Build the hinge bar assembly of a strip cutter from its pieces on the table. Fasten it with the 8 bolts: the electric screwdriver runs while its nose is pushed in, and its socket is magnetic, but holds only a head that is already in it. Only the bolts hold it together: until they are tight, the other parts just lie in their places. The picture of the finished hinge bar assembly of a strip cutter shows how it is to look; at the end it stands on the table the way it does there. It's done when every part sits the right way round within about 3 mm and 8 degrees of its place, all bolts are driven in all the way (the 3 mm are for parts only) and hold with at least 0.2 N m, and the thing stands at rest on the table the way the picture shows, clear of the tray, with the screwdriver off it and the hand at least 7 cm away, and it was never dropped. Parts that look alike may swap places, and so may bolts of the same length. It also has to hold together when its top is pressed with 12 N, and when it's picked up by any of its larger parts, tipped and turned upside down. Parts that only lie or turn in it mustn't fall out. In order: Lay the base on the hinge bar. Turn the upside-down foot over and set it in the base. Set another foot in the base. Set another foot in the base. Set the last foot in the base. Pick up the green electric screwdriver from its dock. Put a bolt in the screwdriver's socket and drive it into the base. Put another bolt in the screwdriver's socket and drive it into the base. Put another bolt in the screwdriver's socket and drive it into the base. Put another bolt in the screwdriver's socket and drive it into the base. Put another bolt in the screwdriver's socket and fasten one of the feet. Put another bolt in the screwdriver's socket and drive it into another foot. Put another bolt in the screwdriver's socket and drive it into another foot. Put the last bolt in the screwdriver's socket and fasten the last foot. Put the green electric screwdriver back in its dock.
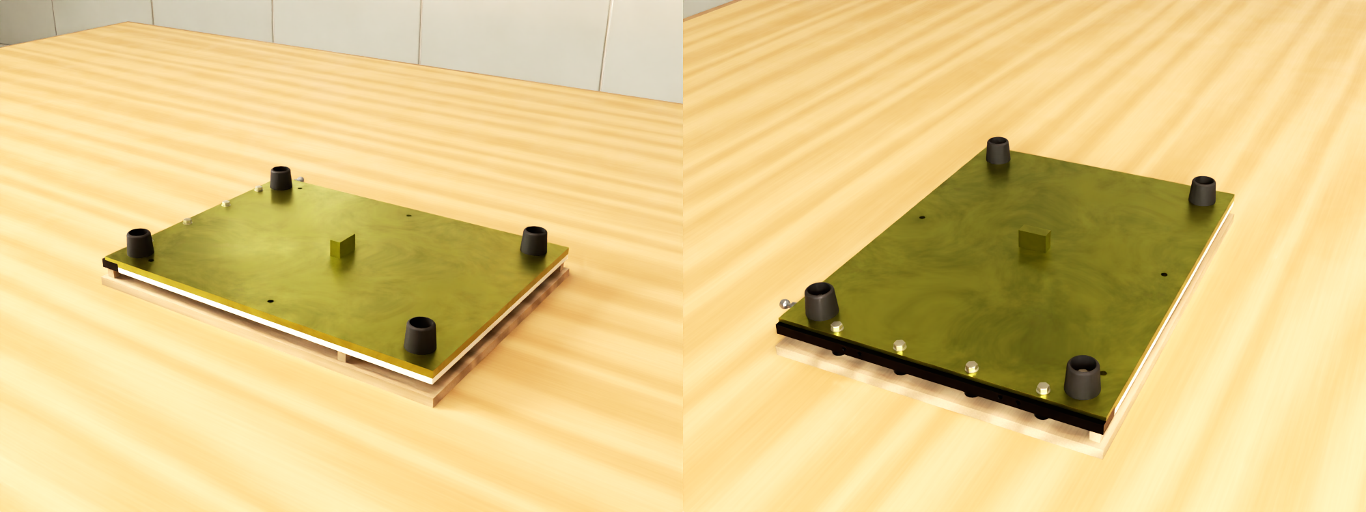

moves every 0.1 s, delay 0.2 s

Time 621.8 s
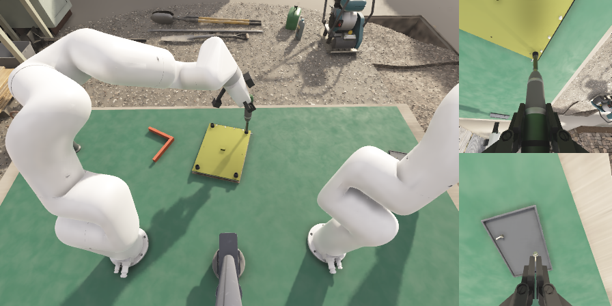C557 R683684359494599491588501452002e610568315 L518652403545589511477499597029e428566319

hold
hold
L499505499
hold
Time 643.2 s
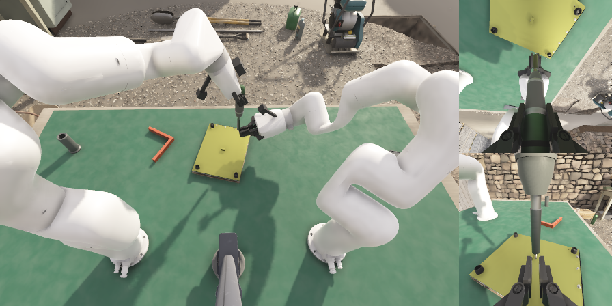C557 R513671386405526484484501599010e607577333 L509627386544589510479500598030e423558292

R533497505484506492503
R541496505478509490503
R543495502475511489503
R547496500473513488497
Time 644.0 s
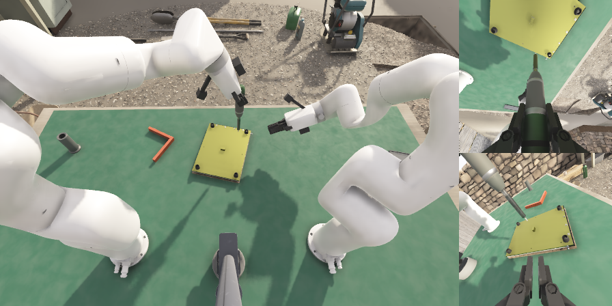C557 R546669388411544489518557580008e602566318 L509627386544589510479500598030e423558292

R549503494475517489500 L497508472500505500500
R549504494475518489500 L497512462500506500500
R549504493476518489500 L496515456500507500500
R549504494477519489500 L497516453500508501500
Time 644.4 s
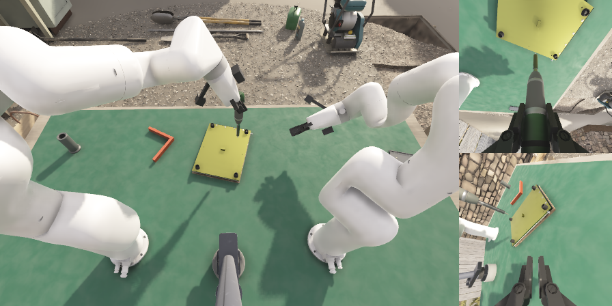C557 R567671385416554492545576547008e600564314 L508630376545589507485499599030e422557283

R547504494478519490500 L497515455500507501500
R548504494478521490500 L498516462500506500500
R548503495479522490500 L498518471500505500500
R548504494479523490500 L499517482499504500500
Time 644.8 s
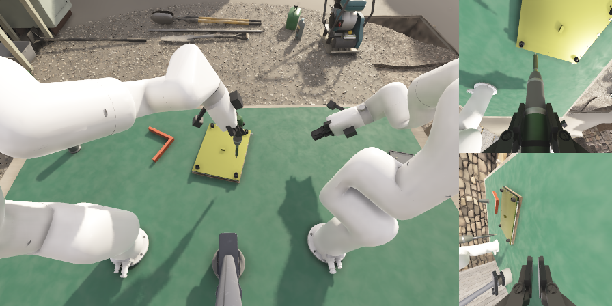C557 R588673382424564495564577503008e601563311 L507637356545589503496499600030e419559270

R546505493480523491500 L500514490
R547505493480524491500 L499511496
R549504494481524491500 L500507498
R548504495483524492500 L500502501
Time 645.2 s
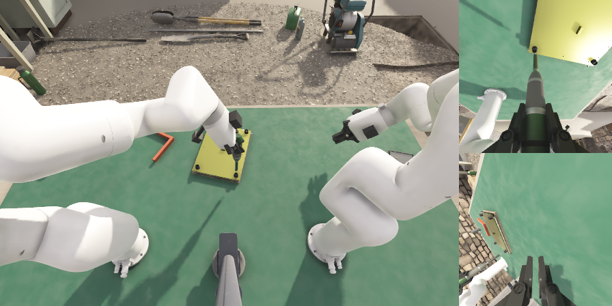C557 R609674380432574499567561457008e603564310 L506644350545589500500500600030e418559269

R549505495483526492500
R548504495484527492500e511504500
R547503496485526492500
R548502496485527492500
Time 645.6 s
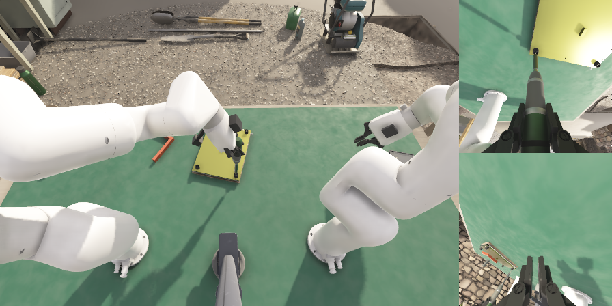C557 R630676377442581503549537421008e607565311 L506646350545589500500500600030e418559269

R546502496486528493500
R547503496488528493500
R546506494489527494500
R540508495490523495500
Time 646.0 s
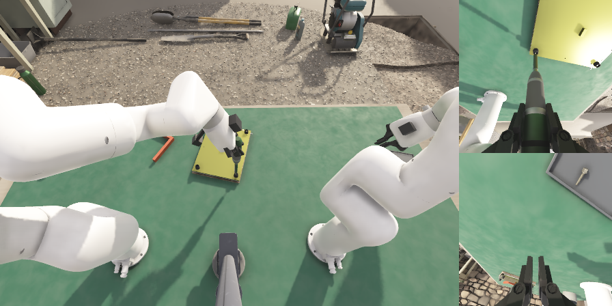C557 R651677375453588506514514402008e611568312 L506646350545589500500500600030e418559269

R532511495492519495500
R518515497496512497500
R510518497498506498500
R504516498499503499500
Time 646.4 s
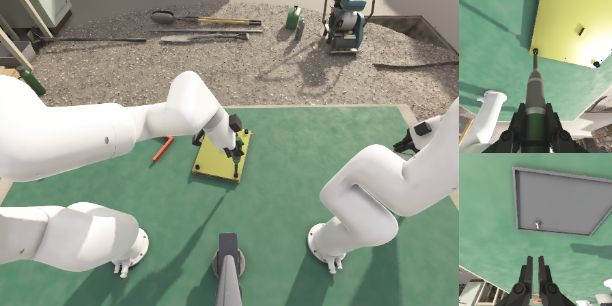C557 R667681373462592508482501402008e616571315 L506646350545589500500500600030e418559269

R500511499
R499505500
hold
hold
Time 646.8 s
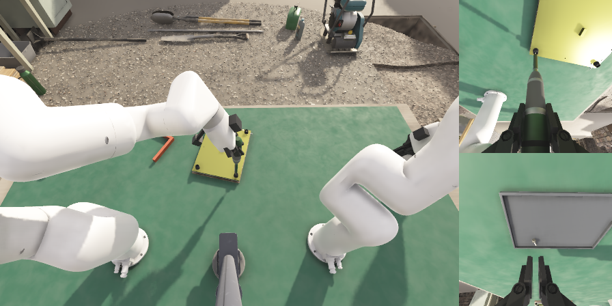C557 R669687373463593508478500402008e617573316 L506646350545589500500500600030e418559269

R500500500
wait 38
R500501500
R500503500 L501500500
R500505500 L501501501
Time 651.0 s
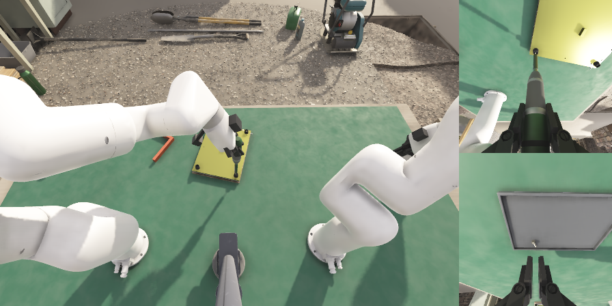C557 R669687373463593509478500402008e617573316 L506646350545589500500500600030e418559269

R500506500 L501502501
R500506500 L500502501
R500505500 L501502499
R500505500 L501502499
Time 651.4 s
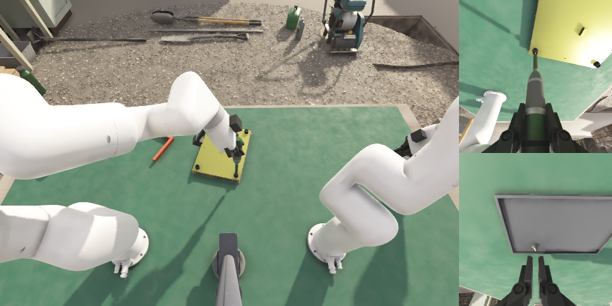C557 R669690373463593508478500402008e618574317 L507646350545589500500500600030e419559270

R499504501 L500502500
R499503501 L499503501
R500502501 L499502501
R500503500 L499501501
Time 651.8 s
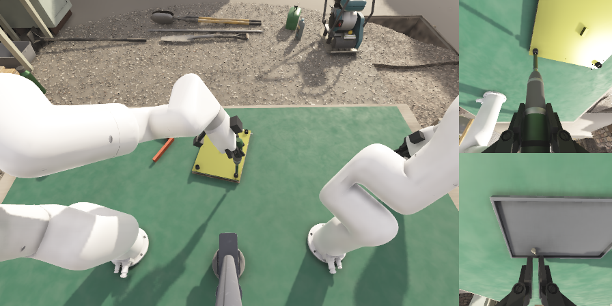C557 R668691373463593509478500402008e619574318 L507648350545589500500500600030e419559271

R501502500 L500501501
R500502500 L499502500
R500502500 L499502499
R500503500
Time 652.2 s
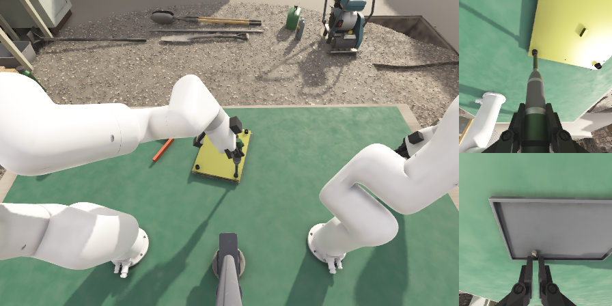C557 R668693373463593509478500402008e619575318 L507648350545589500500500600030e419559271

hold
R500501500
hold
hold
